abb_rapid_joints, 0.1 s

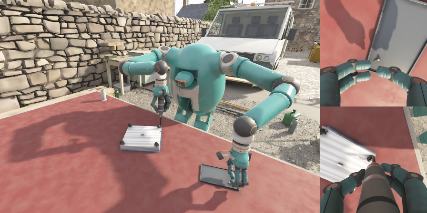R joints 90 34 -62 108 82 -99 -67, 398 -1 909, -1 1 -100, -92 39 2, 24, tips 0 -21 145, 12 21 146, -12 19 146. L joints 63 77 -59 85 -101 69 -120, 518 452 786, 10 7 -99, -80 -58 -12, 9, tips 0 14 129, 12 -13 131, -12 -12 131. Torso joints 447. Base. Camera 1048 486 1312, -72 -55 -43, -61 79 2
T_ROB_R: MoveAbsJ [90.3,34.0,-61.7,107.6,82.3,-99.3,-67.3], vmax, fine, tool0;
T_ROB_R: g_MoveTo 24.0;
T_ROB_R: Set_thumb [0.0,-20.8,145.0];
T_ROB_R: Set_index [11.5,21.2,146.4];
T_ROB_R: Set_middle [-11.5,19.5,146.4];
T_ROB_L: MoveAbsJ [62.6,77.0,-59.4,84.7,-100.6,69.4,-119.9], vmax, fine, tool0;
T_ROB_L: g_MoveTo 9.1;
T_ROB_L: Set_thumb [0.0,13.7,129.5];
T_ROB_L: Set_index [11.5,-12.6,130.9];
T_ROB_L: Set_middle [-11.5,-12.4,130.8];
Set_torso [447.0];
Set_base [0.0,0.0,0.0];

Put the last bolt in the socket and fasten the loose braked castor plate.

T_ROB_R: MoveAbsJ [92.2,34.9,-62.9,107.7,84.1,-98.2,-67.0], vmax, fine, tool0;
T_ROB_R: g_MoveTo 8.9;
T_ROB_R: Set_thumb [0.0,1.2,135.0];
T_ROB_R: Set_index [11.5,0.0,137.5];
T_ROB_R: Set_middle [-11.5,5.4,140.6];
T_ROB_L: MoveAbsJ [62.6,77.1,-59.4,84.8,-100.6,69.4,-119.9], vmax, fine, tool0;
T_ROB_L: g_MoveTo 9.2;
T_ROB_L: Set_thumb [0.0,13.2,129.8];
T_ROB_L: Set_index [11.5,-11.9,130.8];
T_ROB_L: Set_middle [-11.5,-11.7,130.7];
